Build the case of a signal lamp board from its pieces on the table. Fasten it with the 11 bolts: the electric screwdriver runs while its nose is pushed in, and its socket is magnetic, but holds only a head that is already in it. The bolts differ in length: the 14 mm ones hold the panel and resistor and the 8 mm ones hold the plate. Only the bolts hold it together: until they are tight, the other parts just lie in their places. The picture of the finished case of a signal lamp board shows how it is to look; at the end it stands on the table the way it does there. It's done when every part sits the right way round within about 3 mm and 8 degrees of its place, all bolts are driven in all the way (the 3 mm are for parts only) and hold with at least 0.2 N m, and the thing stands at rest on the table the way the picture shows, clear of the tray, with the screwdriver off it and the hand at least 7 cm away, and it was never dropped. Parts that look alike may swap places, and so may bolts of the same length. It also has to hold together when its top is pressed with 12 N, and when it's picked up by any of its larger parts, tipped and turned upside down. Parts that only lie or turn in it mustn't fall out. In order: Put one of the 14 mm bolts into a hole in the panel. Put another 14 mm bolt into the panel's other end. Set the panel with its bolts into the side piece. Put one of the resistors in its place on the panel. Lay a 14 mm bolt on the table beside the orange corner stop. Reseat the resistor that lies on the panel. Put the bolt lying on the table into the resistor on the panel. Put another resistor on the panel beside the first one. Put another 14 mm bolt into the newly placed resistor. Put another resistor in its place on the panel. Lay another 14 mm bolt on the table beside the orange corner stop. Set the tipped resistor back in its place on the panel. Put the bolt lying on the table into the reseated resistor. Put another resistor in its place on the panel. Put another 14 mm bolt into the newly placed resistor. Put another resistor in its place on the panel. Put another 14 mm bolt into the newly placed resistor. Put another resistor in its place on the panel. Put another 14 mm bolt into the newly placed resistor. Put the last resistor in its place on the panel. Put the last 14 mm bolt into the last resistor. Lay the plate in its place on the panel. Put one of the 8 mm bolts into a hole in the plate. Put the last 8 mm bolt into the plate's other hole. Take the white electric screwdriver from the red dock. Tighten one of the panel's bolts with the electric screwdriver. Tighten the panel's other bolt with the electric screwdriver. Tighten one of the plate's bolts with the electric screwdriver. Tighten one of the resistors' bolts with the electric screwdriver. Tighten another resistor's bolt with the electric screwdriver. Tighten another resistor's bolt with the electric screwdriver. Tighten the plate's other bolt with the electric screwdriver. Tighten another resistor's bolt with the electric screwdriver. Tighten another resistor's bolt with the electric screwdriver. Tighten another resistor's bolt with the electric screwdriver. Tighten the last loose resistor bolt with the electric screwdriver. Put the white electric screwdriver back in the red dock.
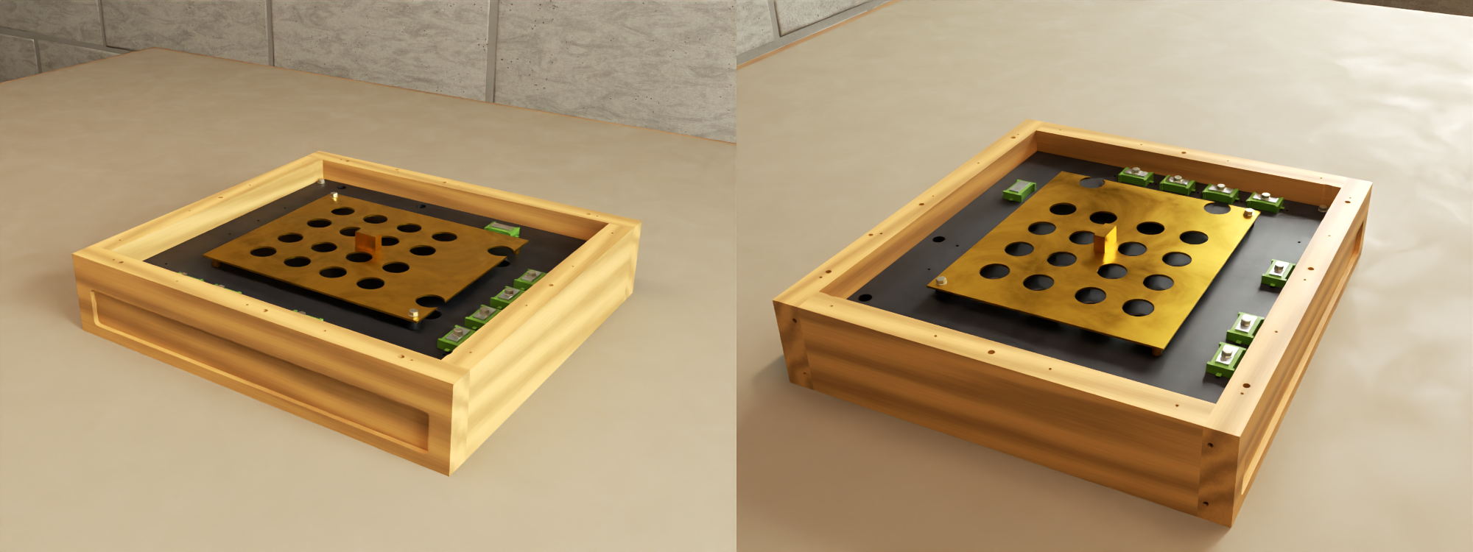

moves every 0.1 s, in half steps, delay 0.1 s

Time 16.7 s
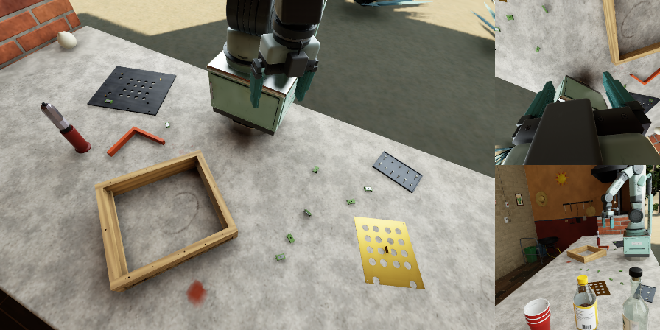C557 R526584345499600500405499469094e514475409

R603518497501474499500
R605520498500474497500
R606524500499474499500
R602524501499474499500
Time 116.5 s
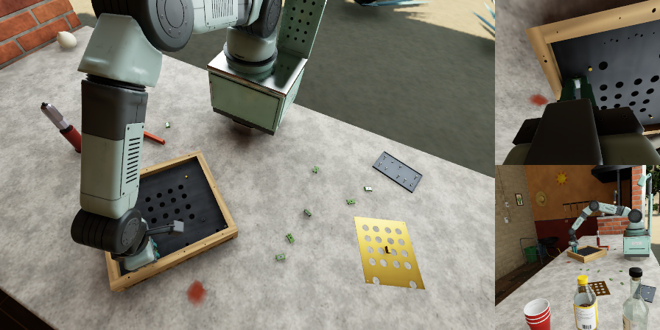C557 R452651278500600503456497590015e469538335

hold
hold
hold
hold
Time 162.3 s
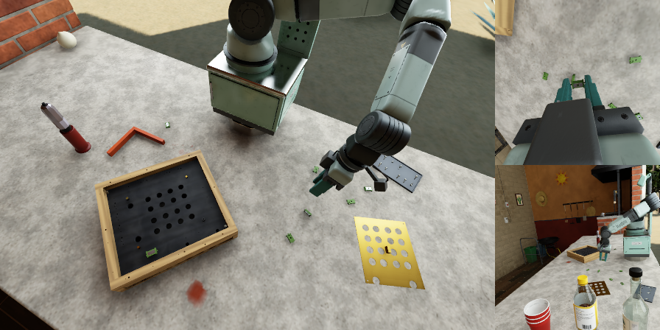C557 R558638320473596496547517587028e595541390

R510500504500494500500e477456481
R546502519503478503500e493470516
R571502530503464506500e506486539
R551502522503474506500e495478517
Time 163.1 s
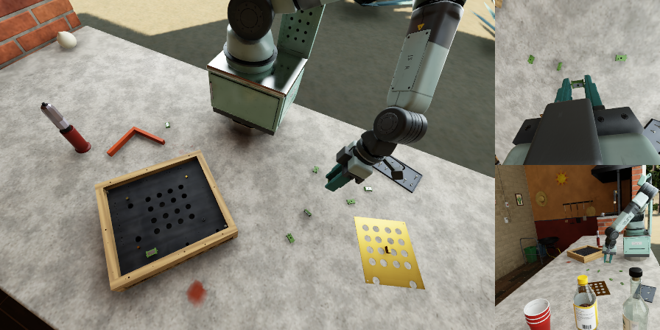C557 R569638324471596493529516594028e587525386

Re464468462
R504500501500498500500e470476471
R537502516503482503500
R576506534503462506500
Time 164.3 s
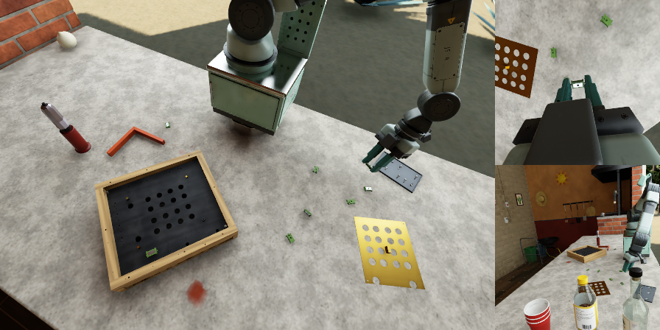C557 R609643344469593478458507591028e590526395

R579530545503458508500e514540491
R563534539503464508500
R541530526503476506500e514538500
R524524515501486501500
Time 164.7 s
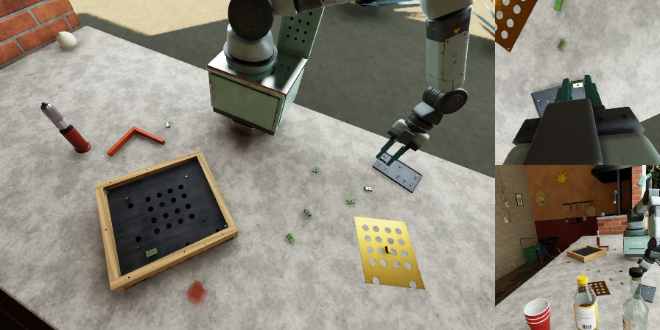C557 R626649354470591471431501573028e594535395

R511516505500494500500
R504510504
hold
hold
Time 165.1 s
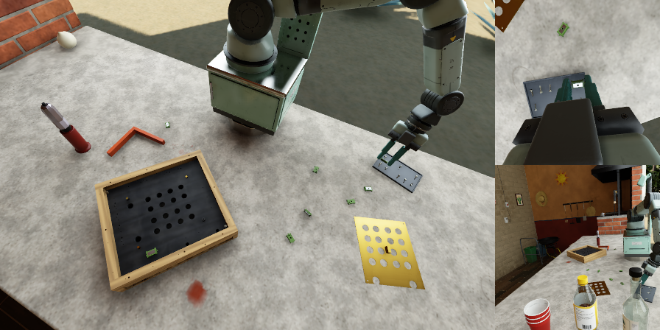C557 R629653356471591470427500568028e596539395

hold
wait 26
R500500500500498500490e497500489
Re494498475
Re491498463
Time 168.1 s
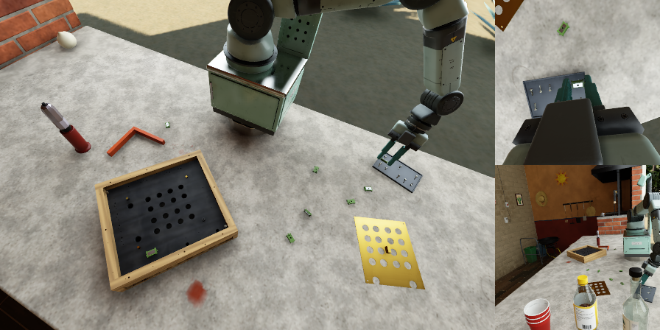C557 R629653356472591469426500568028e595539394

Re488500458
Re488502458
Re488506458
R500502500496500504500e497514475
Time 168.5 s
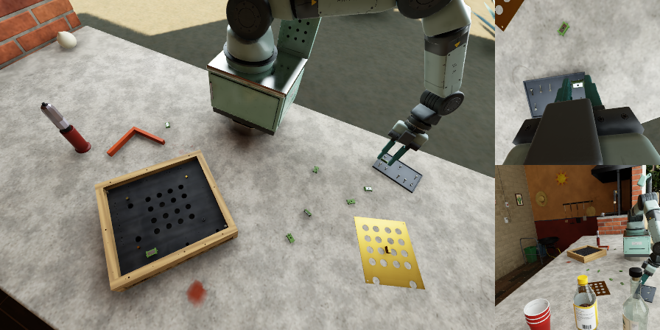C557 R629653356472591469426500568027e593539385

R501504499492502509500
R501506501487502513500
R501508501485500513500
R500508500483500514500
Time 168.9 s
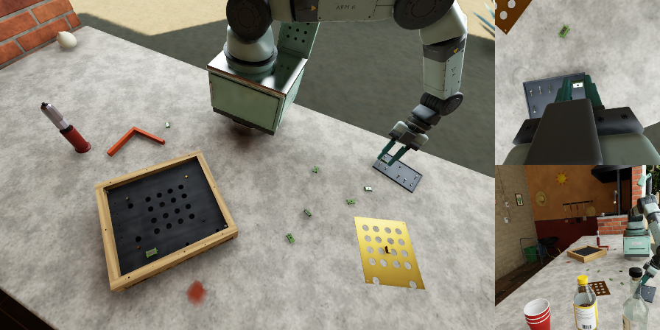C557 R630654356465586463427499568027e594543384

R500506500483500514500
R500506500486500514500
R501508501486500514500
R501506501485500513500
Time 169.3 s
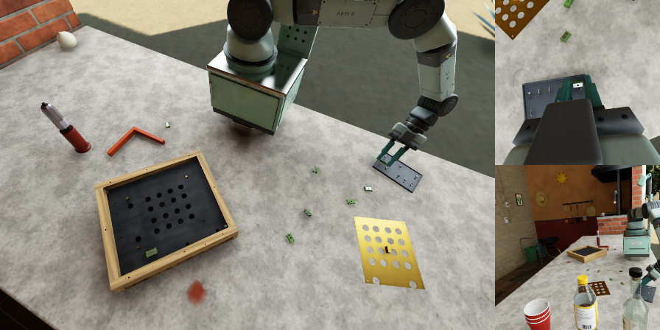C557 R630655356456577454427499569027e598551390

R501506501486500512500
R500504500492500509500
R500506500496500504500e501520499
R499506499497500503500
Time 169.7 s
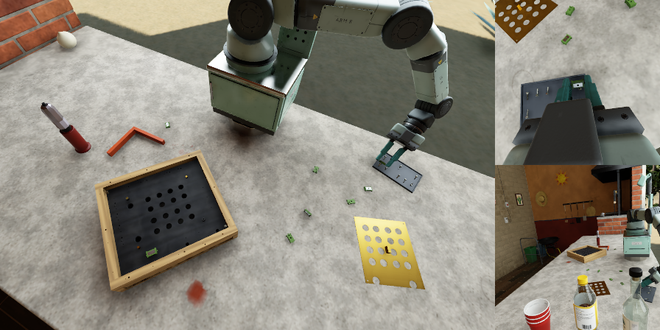C557 R630656356450570448427500569027e600560395

R499506499
R501504501
R500506500
R500500500
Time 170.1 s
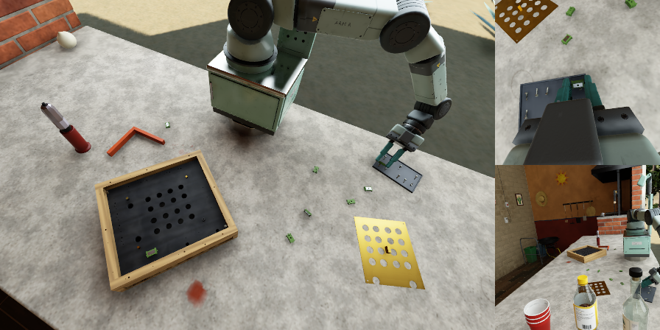C557 R630657356450568447427499569027e600562394

hold
hold
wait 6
R501500499
R503502497
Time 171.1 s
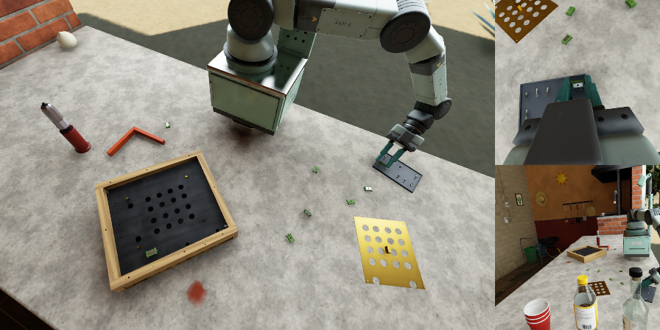C557 R630657356450569447427499569027e600562394

R501504499
hold
R500500500
hold
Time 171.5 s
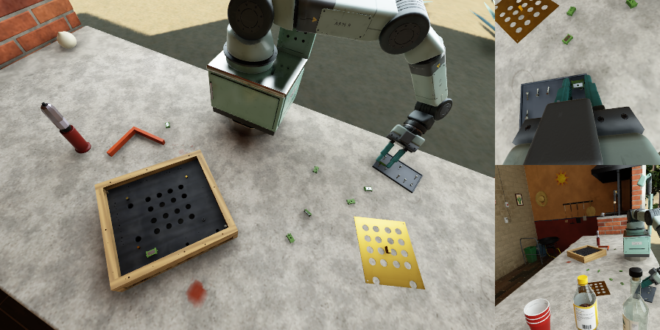C557 R630657355449568447427499569027e600563394

hold
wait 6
R501500499
R501502499
R501504499
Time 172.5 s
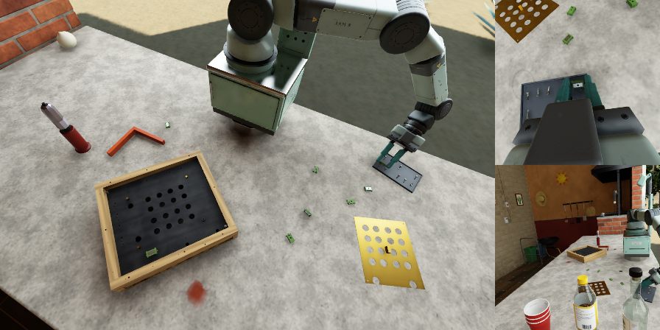C557 R631657355450569447427499569027e600562394

R500504500
R500500500
hold
hold
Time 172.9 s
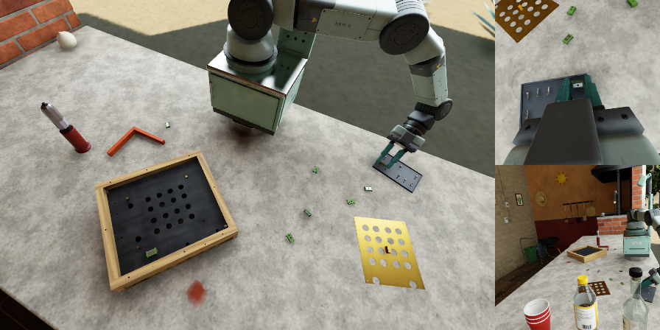C557 R631657355450569447427499569027e600563394

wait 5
R501500499
R503500497
hold
R500502500
R500504500
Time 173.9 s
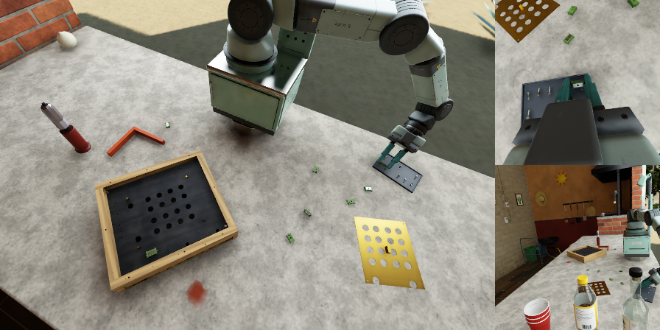C557 R631657355450569448427499569027e600563394

R500506500
R500500500
hold
hold
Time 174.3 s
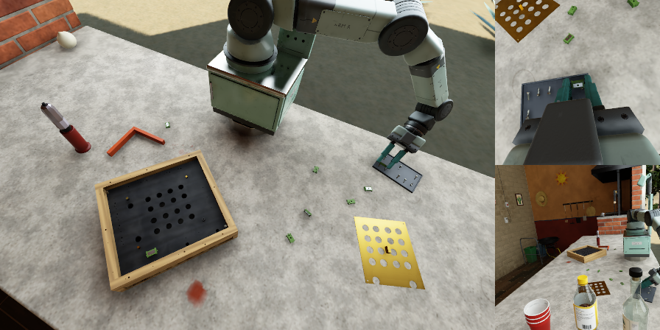C557 R631657355449568447427499569027e600564394

hold
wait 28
R500494500
R500484500
R500476500
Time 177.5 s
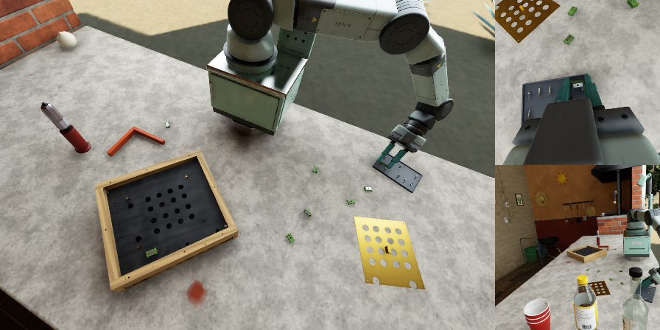C557 R631657355450569447427499569027e600563394

R500472500
R504468504504498496500
R512466514510496490500
R519480527520492483500
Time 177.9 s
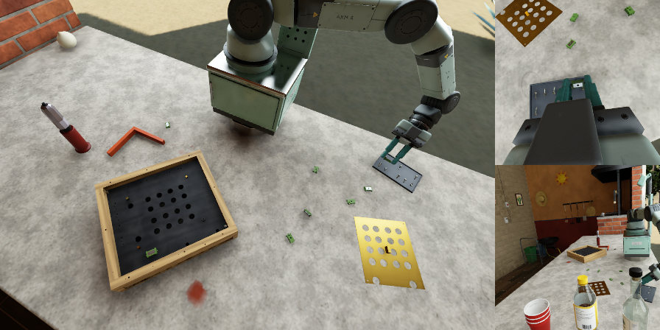C557 R632650356452571448426500568027e599556394

R526502536529490475500
R525512535528492477500
R515516522517494486500
R506514508
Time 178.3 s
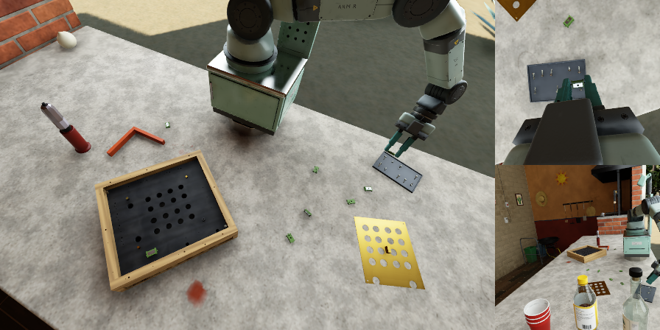C557 R636650363467585460422500563027e596545391

R503508503503500497500
R501504501501500499500
hold
hold
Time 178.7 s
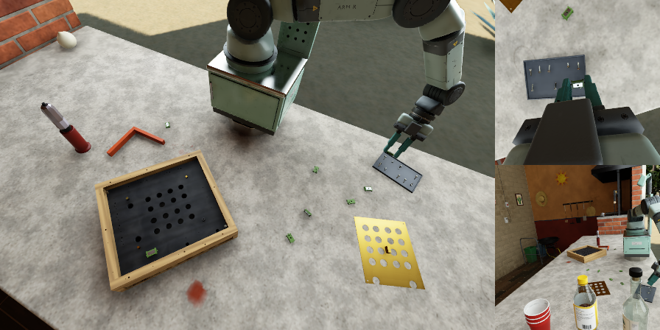C557 R637652363469587461422500562027e596545390

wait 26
Re497502486
Re494506472
Re491508466
Re491510466
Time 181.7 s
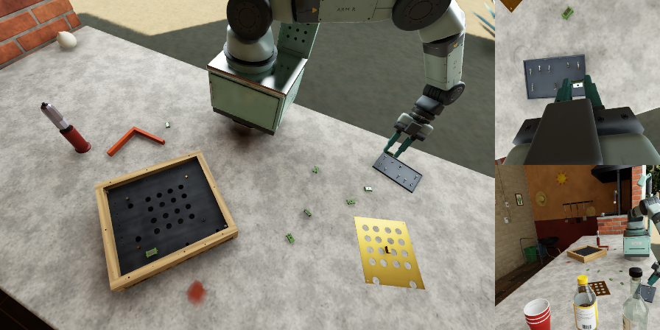C557 R637652363469587461422500562027e595545387

R500502500499500501500e494514472
R500504500494500506500
R500506500489500509500
R500506500486500509500
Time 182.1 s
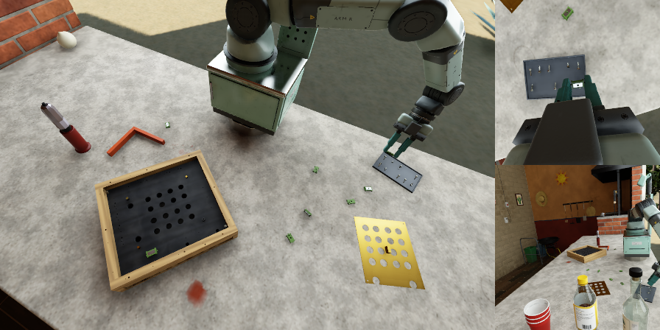C557 R637652363467585460422500562027e595549382

R501506501485500510500
R500506500485500513500
R500506500485500513500
R501506501486500512500
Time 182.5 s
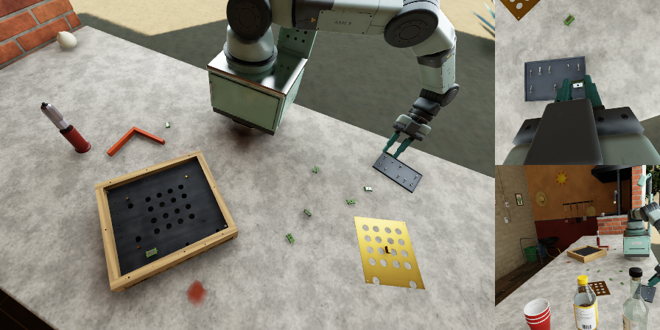C557 R637654363461578451422500562027e598556388

R501506501486500512500e507546518
R500506500486500512500
R500506500487500510500
R501506501490498507500
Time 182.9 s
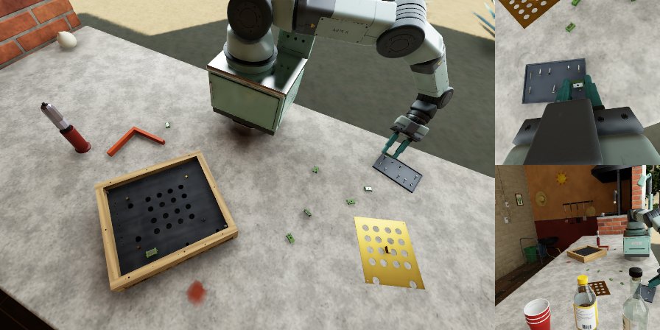C557 R637655363454568443422500563027e600565393

R500504500493500504500e500526506
R500504500494500503500
R501504499
R500506500499500501500e499512496
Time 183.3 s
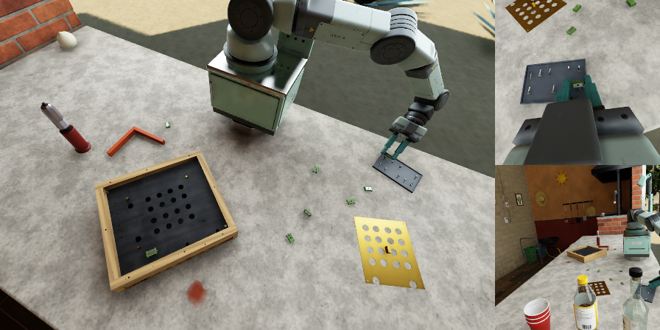C557 R637656364451563439422500563027e600571396

hold
R499504499
R500504500
R500506500
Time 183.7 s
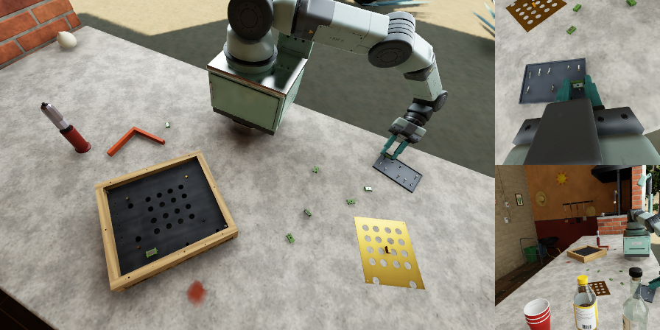C557 R637657364451562439422500563027e600573395

R500500500
hold
hold
hold
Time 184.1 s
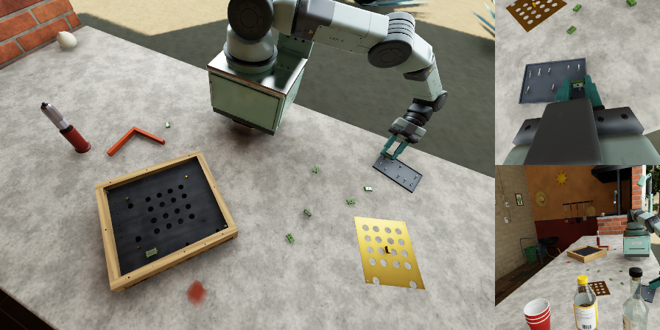C557 R637657364451562439422500563027e600573395

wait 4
R501500499
hold
R501502499
R501504499
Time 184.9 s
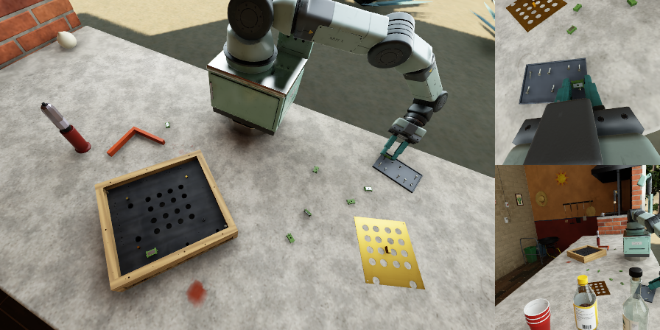C557 R638657363451562439422500563027e600573395

R500506500
R499500501
hold
hold
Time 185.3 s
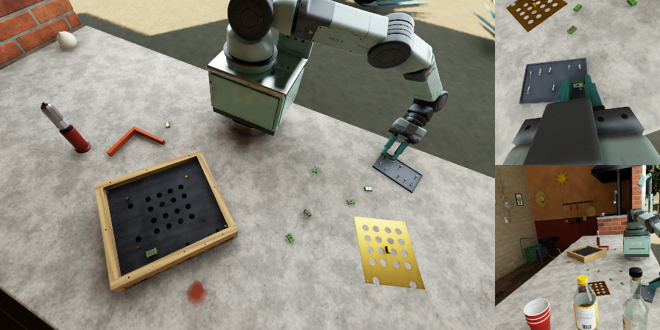C557 R638657363451562439422500563027e600574395

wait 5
R501500499
R503500497
R501502499
R500504500
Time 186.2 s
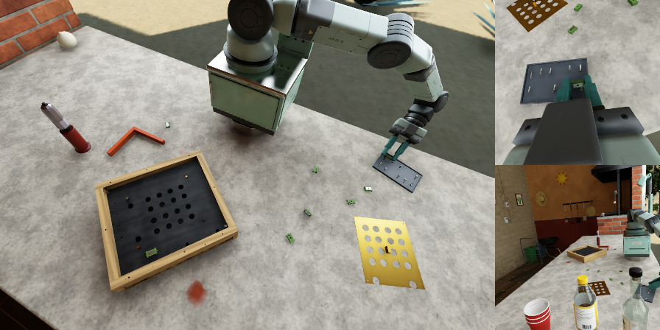C557 R638657363451562439422500563027e600574395

hold
R500500500
hold
hold
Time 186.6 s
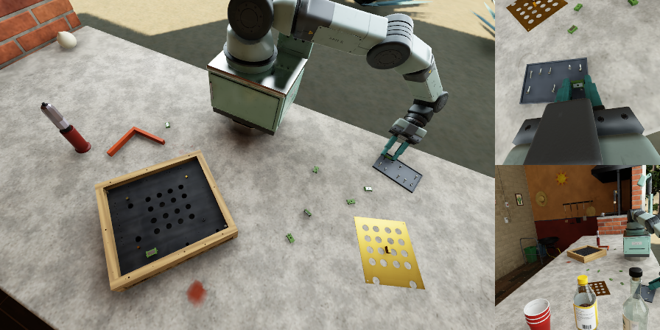C557 R638657363451562439422500563027e600574396

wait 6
R501500499
R503502497
hold
R500500500
hold
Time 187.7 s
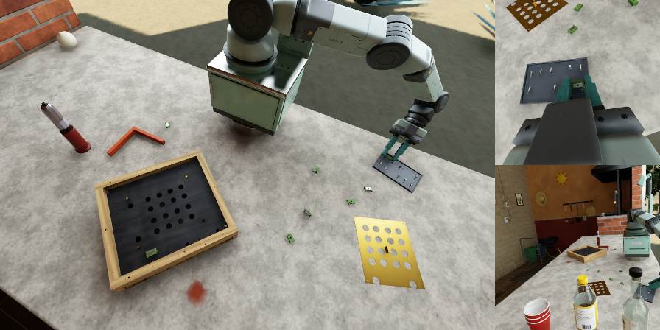C557 R638657363450562439422500563027e600575396

hold
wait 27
R501500499
hold
R501496499
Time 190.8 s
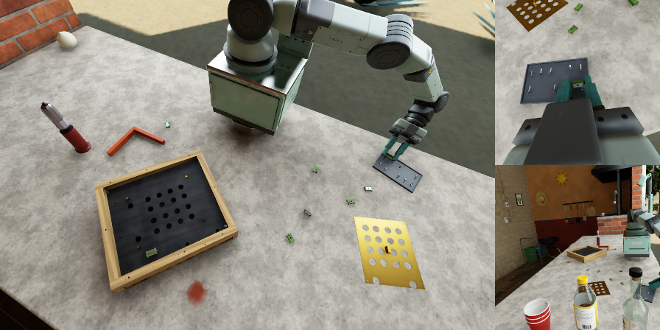C557 R638657363451562439422500563027e600575396

R500486500
R500476500
R500472500
R496468496504502499500
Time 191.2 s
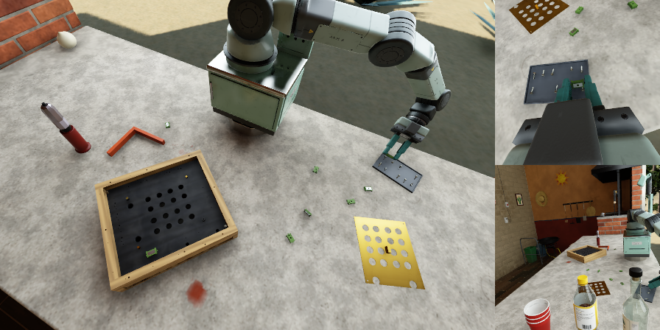C557 R638654363451562439422500562027e600572395

R481468488514504488500
R473476479526508478490
R466494472533510471500
R464510474533510471500
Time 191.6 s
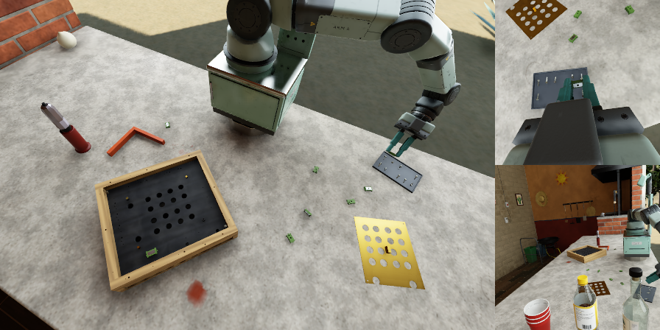C557 R635648360455572447424500565022e597556386

R476518485522508480500
R490518493513504490500
R496512496
R499506499503500497500
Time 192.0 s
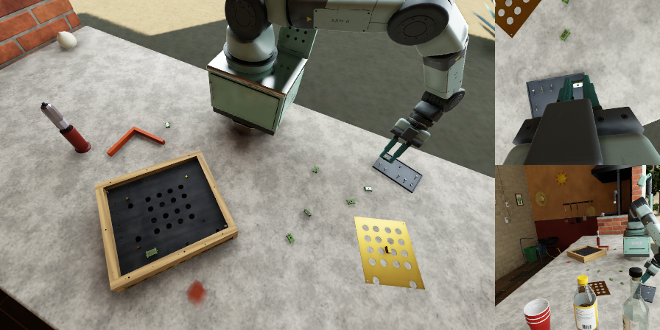C557 R630651356465586463427500569022e590546373

hold
R500500497
hold
hold
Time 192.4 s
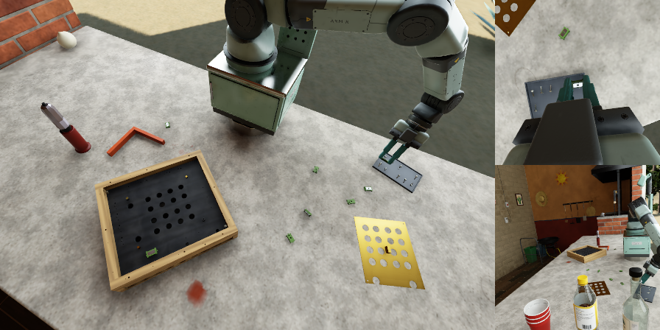C557 R629652356466587464427500569022e589546372

hold
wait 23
R500502500499500501500
R500504500493500507500
R501506501489500512500
